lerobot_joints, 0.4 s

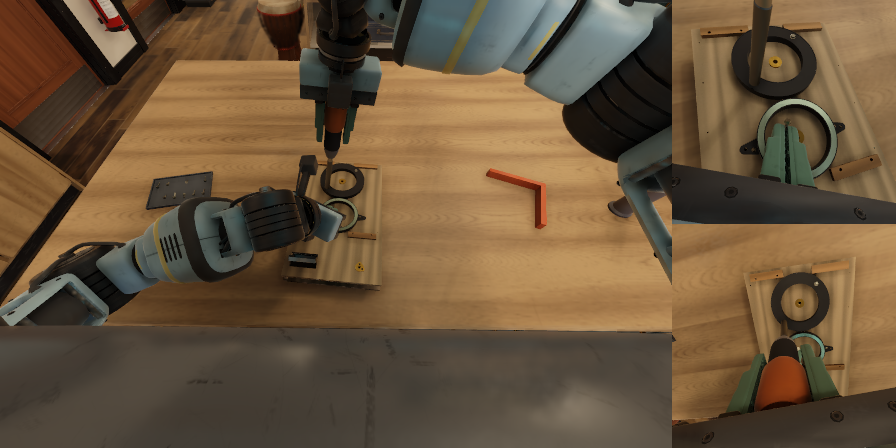R joints 128 9 -86 73 -82 92 64, 557 10 191, -2 10 -99, 1 -99 -11, 37. L joints 78 26 -67 124 25 -83 -130, 484 16 49, 58 -33 -75, -50 -87 0, 2. Torso joints 346. Base. Camera 200 1 471, 51 1 -86, 1 -100 0
{"right_j1.pos": 127.9, "right_j2.pos": 9.1, "right_j3.pos": -85.9, "right_j4.pos": 73.4, "right_j5.pos": -81.6, "right_j6.pos": 91.9, "right_j7.pos": 64.1, "right_grip.pos": 33, "left_j1.pos": 78.2, "left_j2.pos": 26.4, "left_j3.pos": -67.4, "left_j4.pos": 124.1, "left_j5.pos": 24.7, "left_j6.pos": -83.3, "left_j7.pos": -130.1, "left_grip.pos": 2, "t1.pos": 346.1, "forward.pos": 0.0, "left.pos": 0.0, "turn_left.pos": 0.0}

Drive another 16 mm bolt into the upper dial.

{"right_j1.pos": 127.1, "right_j2.pos": 5.8, "right_j3.pos": -84.8, "right_j4.pos": 66.9, "right_j5.pos": -81.4, "right_j6.pos": 95.3, "right_j7.pos": 31.1, "right_grip.pos": 25, "left_j1.pos": 77.7, "left_j2.pos": 26.3, "left_j3.pos": -68.0, "left_j4.pos": 122.5, "left_j5.pos": 25.1, "left_j6.pos": -83.1, "left_j7.pos": -130.4, "left_grip.pos": 0, "t1.pos": 345.6, "forward.pos": 0.0, "left.pos": 0.1, "turn_left.pos": 0.0}
